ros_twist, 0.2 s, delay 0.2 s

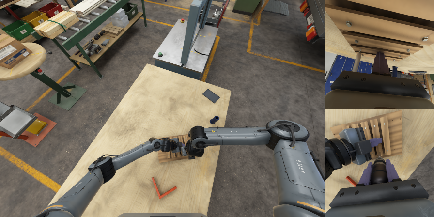R 278 -157 171, 1 -1 -100, 12 -99 1, 35. L 332 -153 47, 8 -65 -76, 99 13 0, 0. Base. Head 0 64. Camera 222 0 929, 44 0 -90, 0 -100 0

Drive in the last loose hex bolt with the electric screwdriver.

right_twist: {linear: {x: -0.002, y: 0.002, z: -0.009}, angular: {x: 0.00, y: 0.00, z: 0.00}}
right_gripper: {position: 0.000}
left_twist: {linear: {x: 0.000, y: 0.000, z: 0.000}, angular: {x: 0.00, y: 0.00, z: 0.00}}
left_gripper: {position: 0.000}
cmd_vel: {linear: {x: 0.000, y: 0.000}, angular: {z: 0.00}}
head: {pan: 0.00, tilt: 0.00}
